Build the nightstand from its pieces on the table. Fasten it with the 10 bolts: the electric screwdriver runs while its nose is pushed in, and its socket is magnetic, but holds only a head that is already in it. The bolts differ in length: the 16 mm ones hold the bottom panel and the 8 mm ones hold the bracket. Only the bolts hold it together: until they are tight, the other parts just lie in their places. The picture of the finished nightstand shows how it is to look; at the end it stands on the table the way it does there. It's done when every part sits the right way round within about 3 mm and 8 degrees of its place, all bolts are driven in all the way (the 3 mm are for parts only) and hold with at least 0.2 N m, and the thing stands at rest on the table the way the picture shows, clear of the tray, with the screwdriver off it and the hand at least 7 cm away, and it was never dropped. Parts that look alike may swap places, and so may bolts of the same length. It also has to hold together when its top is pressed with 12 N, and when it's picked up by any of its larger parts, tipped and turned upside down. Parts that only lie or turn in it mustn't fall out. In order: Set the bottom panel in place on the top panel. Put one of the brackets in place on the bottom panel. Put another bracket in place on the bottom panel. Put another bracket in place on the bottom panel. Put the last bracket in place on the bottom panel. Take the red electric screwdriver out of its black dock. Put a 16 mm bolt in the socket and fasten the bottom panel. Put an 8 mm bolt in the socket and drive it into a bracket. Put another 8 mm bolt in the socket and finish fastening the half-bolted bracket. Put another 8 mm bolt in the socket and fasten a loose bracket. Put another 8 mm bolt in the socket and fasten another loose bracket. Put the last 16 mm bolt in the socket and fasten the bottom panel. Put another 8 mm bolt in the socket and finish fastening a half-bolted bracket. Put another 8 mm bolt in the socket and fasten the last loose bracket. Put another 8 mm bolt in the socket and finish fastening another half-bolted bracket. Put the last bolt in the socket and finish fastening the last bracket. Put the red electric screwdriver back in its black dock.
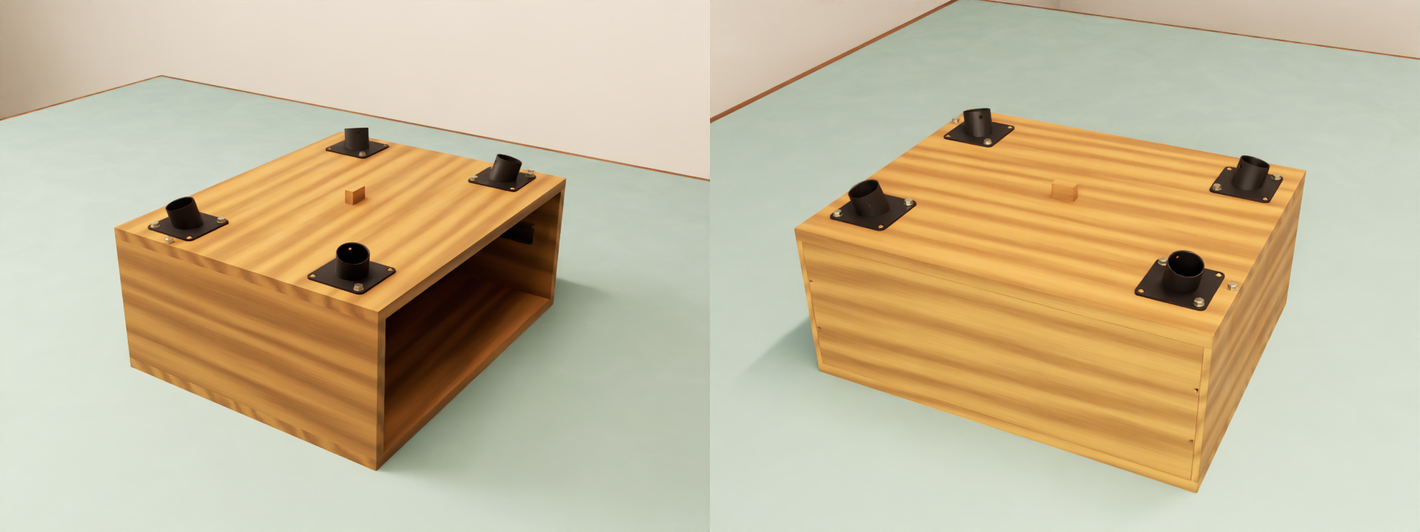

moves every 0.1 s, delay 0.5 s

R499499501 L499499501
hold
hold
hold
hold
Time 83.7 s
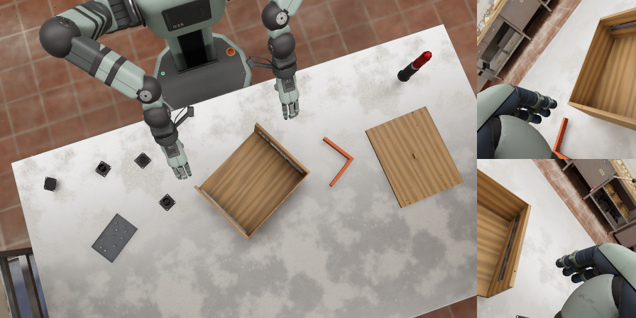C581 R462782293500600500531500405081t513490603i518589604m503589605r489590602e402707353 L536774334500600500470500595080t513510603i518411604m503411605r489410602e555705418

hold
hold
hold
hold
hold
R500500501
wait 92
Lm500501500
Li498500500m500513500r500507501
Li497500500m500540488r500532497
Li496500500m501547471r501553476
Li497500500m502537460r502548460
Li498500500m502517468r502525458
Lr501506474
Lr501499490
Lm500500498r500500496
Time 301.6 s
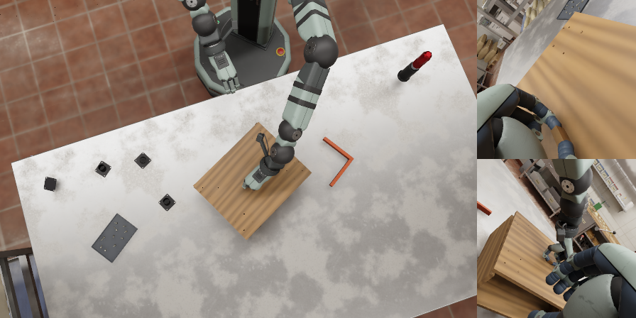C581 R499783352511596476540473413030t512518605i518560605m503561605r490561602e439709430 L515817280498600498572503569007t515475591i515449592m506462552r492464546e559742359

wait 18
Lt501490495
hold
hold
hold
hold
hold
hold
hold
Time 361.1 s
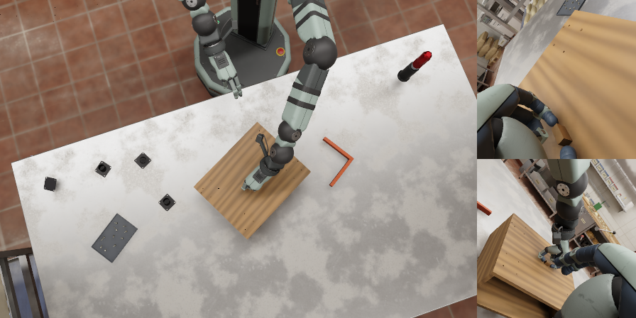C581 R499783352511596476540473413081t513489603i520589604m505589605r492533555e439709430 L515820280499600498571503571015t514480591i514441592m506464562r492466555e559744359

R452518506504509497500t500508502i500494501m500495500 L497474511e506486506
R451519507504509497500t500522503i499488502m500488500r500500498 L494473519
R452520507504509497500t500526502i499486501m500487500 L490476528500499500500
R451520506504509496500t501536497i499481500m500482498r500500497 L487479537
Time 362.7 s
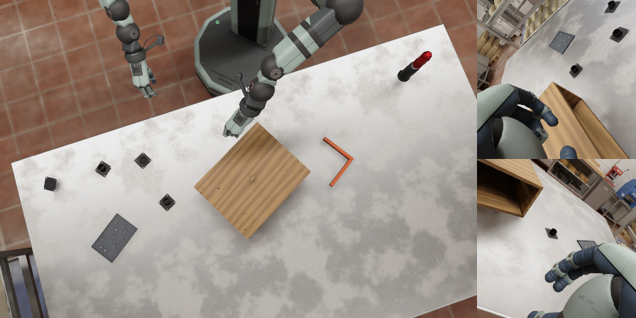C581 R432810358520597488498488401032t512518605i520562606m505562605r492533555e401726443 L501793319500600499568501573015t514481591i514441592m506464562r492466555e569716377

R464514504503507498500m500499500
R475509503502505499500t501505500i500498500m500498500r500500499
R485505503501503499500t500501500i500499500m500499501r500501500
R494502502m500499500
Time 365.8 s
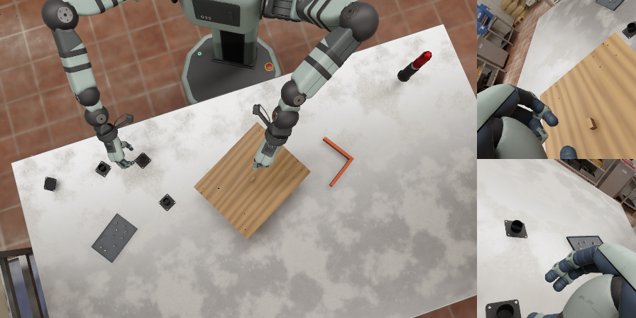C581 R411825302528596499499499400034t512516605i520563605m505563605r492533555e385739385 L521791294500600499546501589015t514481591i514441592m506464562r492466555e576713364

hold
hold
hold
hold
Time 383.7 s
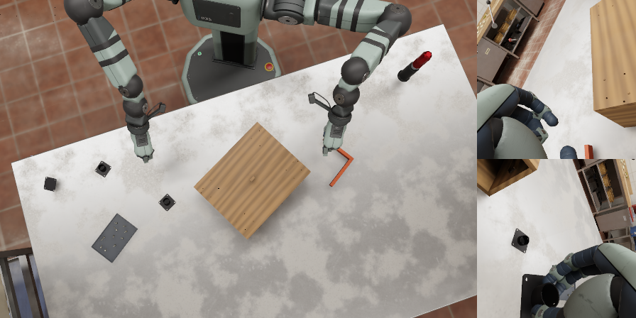C581 R428808304473596492529500404018t513524604i520555605m505554605r491536548e409718380 L572791306500600499510501599015t514481591i514441592m506464562r492466555e612748383

R549500509500479500500
R548499509500479500500
R549499509500479500500
R549499509500480499500
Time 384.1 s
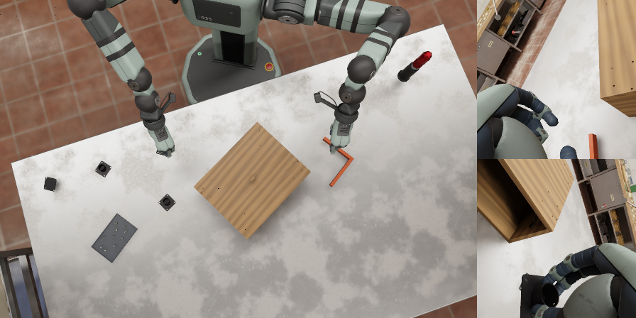C581 R447805306477596485554500416018t513524604i520555606m505554605r491536548e412714381 L576791307501600500508500600015t514481591i514441592m506464562r492466555e613752384

R549499509501480499500e518508488
R548499508500480500500
R549499508500480500500
R549499509500480500500
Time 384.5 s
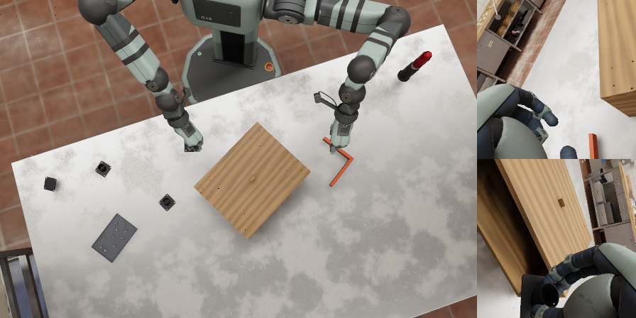C581 R468805310482596478577501437018t513524604i520555605m505554605r491536548e419714378 L576791307501600500508500600015t514481591i514441592m506464562r492466555e613752384

R548500509500480499500
R546500509500481499500
R542500508500485499500
R536499506500488500500
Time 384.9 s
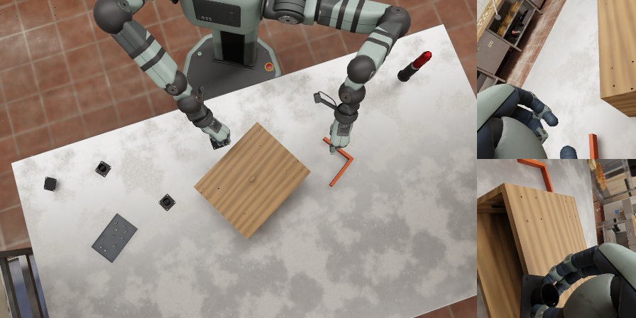C581 R490805312489596475593501462018t513524604i520555606m505554605r491536548e428717373 L576791307501600500508500600015t514481591i514441592m506464562r492466555e613752384

R526499505500492500500
R516499504500496499500
R506499503499498499500
hold
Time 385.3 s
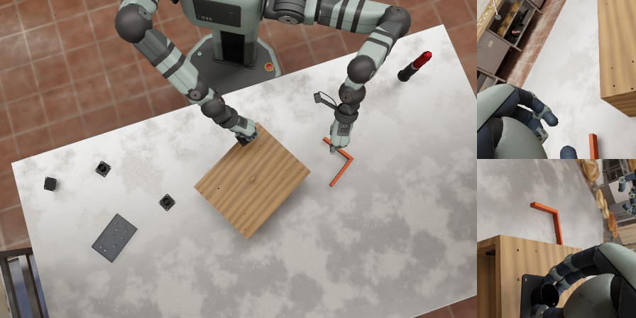C581 R511805316497596473600501490018t513524604i520555606m505554605r491536548e439721369 L576791307501600500508500600015t514481591i514441592m506464562r492466555e613752384

R499499501
hold
hold
hold
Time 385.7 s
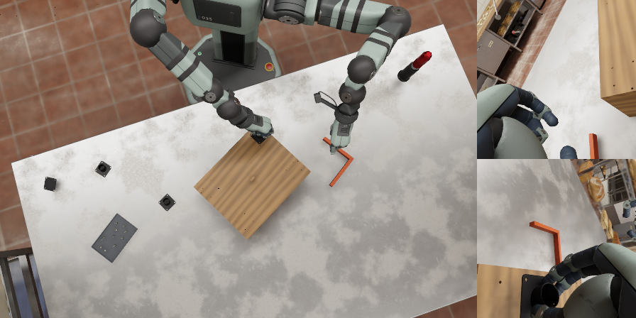C581 R521805317500596473600500500018t513524604i520555606m505554605r491536548e447724367 L576791307501600500508500600015t514481591i514441592m506464562r492466555e613752384

hold
hold
hold
hold
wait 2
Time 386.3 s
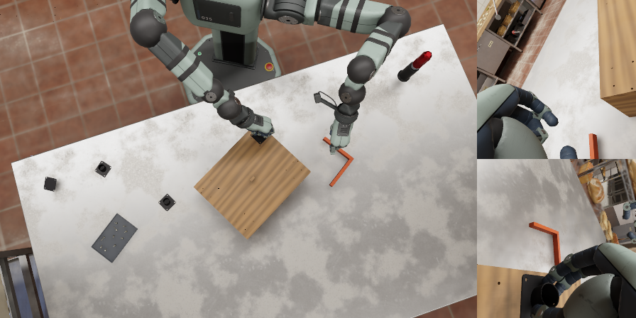C581 R521805317500596472600500501018t513524604i520555606m505554605r491536548e448724367 L576791307501600500508500600015t514481591i514441592m506464562r492466555e613752384

hold
hold
Rt500506499
hold
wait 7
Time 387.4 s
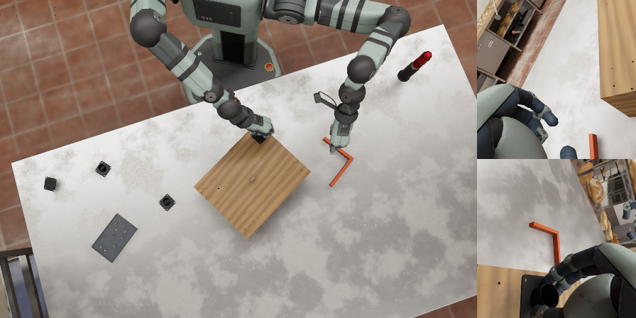C581 R521805317500596472600500501018t513524604i520555605m505553605r491536548e448724367 L576791307501600500508500600015t514481591i514441592m506464562r492466555e613752384

hold
hold
hold
hold
hold
hold
Rt501507498
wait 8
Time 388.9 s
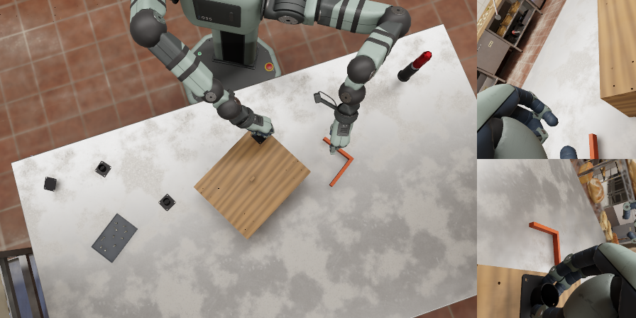C581 R521805317500596472600500501018t513524604i520555605m505553605r491536548e448724367 L576791307501600500508500600015t514481591i514441592m506464562r492466555e613752384

hold
Rt500507499
hold
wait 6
R499503501
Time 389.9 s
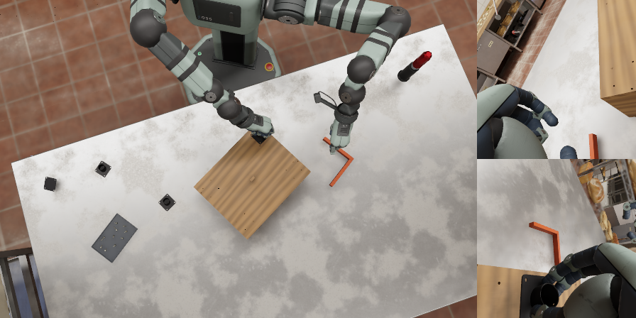C581 R521805317500596472600500501018t513524605i520555605m505553605r491536548e448724367 L576791307501600500508500600015t514481591i514441592m506464562r492466555e613752384

R499508501
R499514500501499500500
R500516500
R500515501
R499511501
R499507501
R499504501e498507496
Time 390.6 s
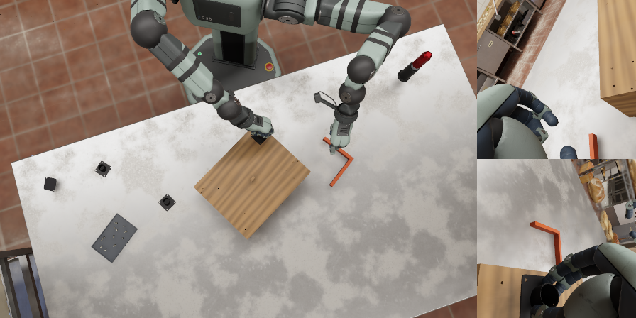C581 R521807317500596472600500501018t513524605i520555605m505553605r491536548e448725367 L576791307501600500508500600015t514481591i514441592m506464562r492466555e613752384

R499503501
R499503501
hold
R499500502
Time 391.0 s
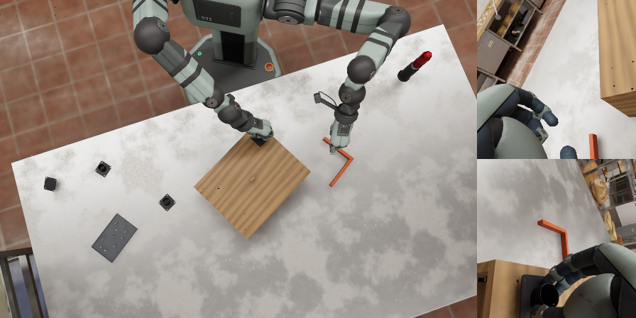C581 R521813317500596473600500502018t513524605i520555605m505553605r491536548e449729364 L576791307501600500508500600015t514481591i514441592m506464562r492466555e613752384

hold
Rt501508498i499495499m500496499
R499500501t501506498
hold
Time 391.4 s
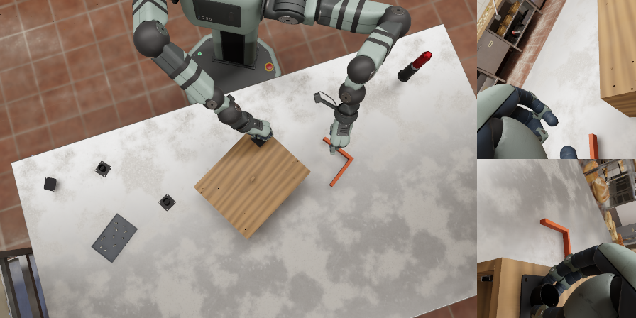C581 R521815316500596473600500502018t513524605i520555605m505553605r491536548e448731363 L575791307501600500508500600015t514481591i514441592m506464562r492466555e613752384

Rm500496499
hold
Rt500506499
hold
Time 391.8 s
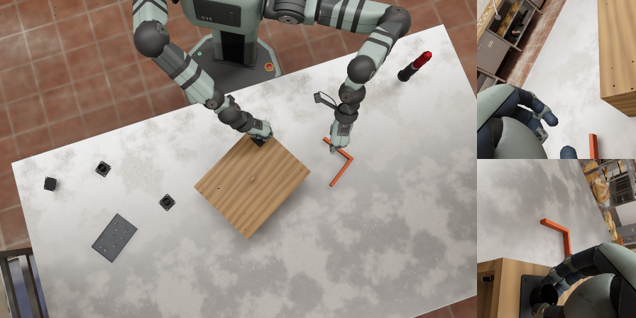C581 R521815316500596473600500502013t513527604i520553605m505553605r491536548e448731363 L576791307501600500508500600015t514481591i514441592m506464562r492466555e613752384

hold
Ri500497499
hold
Rt501505498m500497499
Rt501504499i500498500r500500501
Rt501503499m500498499r500499502
Rt501505499i500497500m500497499
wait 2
Rt501503499i499499499m500498499
Rt501502500m500498500r500500501
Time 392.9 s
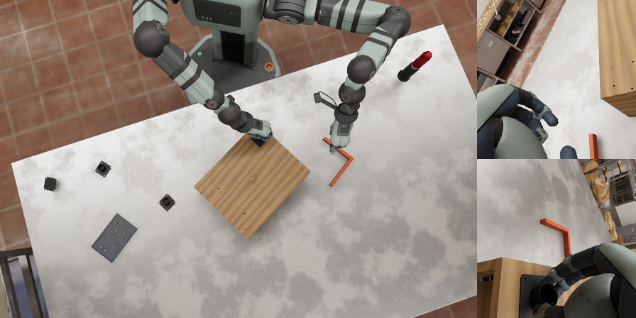C581 R521815316500596473600500502012t512527604i520552605m505552605r491536548e448731363 L576791307501600500508500600015t514481591i514441592m506464562r492466555e613752384

hold
Ri500499500r500500502
Rt501503499m500498499
Rt501502499
hold
Rt501501500i500499500r500499501
hold
Rt501503499i500498499m500497499
Rm500498499
